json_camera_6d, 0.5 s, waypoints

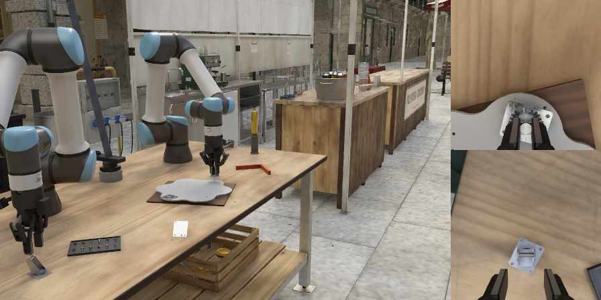R -495 237 1169, 1 97 23, 18 -23 96, 38. L -45 81 1895, 2 97 24, 91 8 -42, 11. Camera 576, -2 -97 -23
{"right": {"position": [-0.495, 0.237, 1.169], "rotation": [-0.983, -0.029, 0.179, 0.181, -0.227, 0.957], "gripper": 0.038}, "left": {"position": [-0.045, 0.081, 1.895], "rotation": [0.424, -0.225, 0.877, 0.905, 0.081, -0.417], "gripper": 0.011}}

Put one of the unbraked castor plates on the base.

{"right": {"position": [-0.494, 0.240, 1.169], "rotation": [-0.984, -0.029, 0.178, 0.180, -0.222, 0.958], "gripper": 0.038}, "left": {"position": [-0.045, 0.081, 1.895], "rotation": [0.424, -0.225, 0.877, 0.905, 0.082, -0.417], "gripper": 0.008}}
